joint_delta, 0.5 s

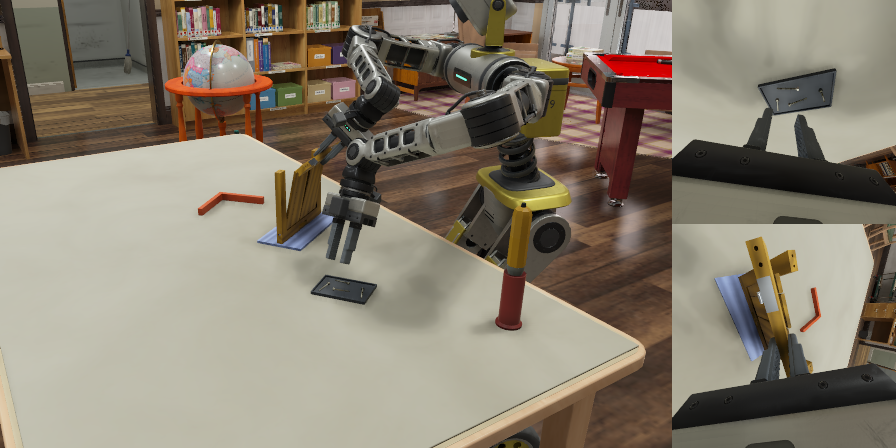R joints 103 -13 -104 83 -109 101 36, 459 69 196, 57 -36 -74, 62 -40 67, 13. L joints 96 57 -118 110 -122 74 95, 464 327 65, 30 33 -89, -55 83 11, 32. Torso joints 362. Base. Camera 653 1447 613, -15 -91 -39, -99 16 0

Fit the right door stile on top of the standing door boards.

R499500500501500500500488 L460489512466422488644499
